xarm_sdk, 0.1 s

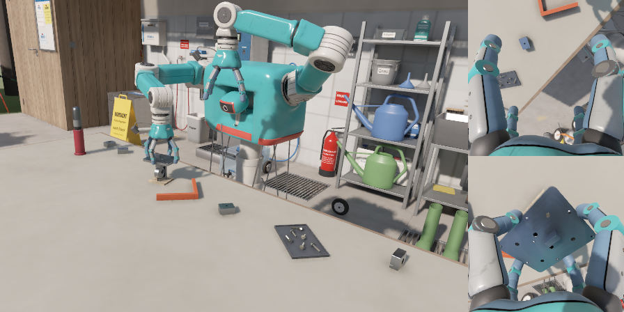R 464 9 86, 0 0 -100, -91 -42 0, 75, tips 0 -46 123, 54 0 123, 0 43 123, -56 0 123. L 390 252 338, 0 0 -100, 0 -100 0, 126, tips 0 73 123, 73 0 123, 0 -73 123, -73 0 123. Base. Camera 1041 986 470, -66 -69 -31, -73 68 6
right.set_servo_cartesian([463.5, 9.1, 85.8, 179.9, -0.1, -65.0])
right.set_gripper_position(508)
right.move_thumb(0.0, -45.6, 123.1)
right.move_index(54.3, 0.0, 123.1)
right.move_middle(0.0, 43.1, 122.8)
right.move_ring(-56.4, 0.0, 123.4)
left.set_servo_cartesian([390.3, 251.7, 338.2, 179.9, 0.2, 0.2])
left.set_gripper_position(850)
left.move_thumb(0.0, 72.7, 123.1)
left.move_index(72.8, 0.0, 123.1)
left.move_middle(0.0, -72.8, 123.1)
left.move_ring(-72.8, 0.0, 123.1)
base.move(0.0, 0.0, 0.0)

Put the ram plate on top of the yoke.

right.set_servo_cartesian([463.4, 9.6, 84.4, 180.0, -0.1, -65.0])
right.set_gripper_position(409)
right.move_thumb(0.0, -23.9, 118.8)
right.move_index(14.3, 0.0, 116.0)
right.move_middle(0.0, 6.8, 109.9)
right.move_ring(-14.4, 0.0, 116.3)
left.set_servo_cartesian([390.0, 251.7, 337.9, 179.9, 0.2, 0.2])
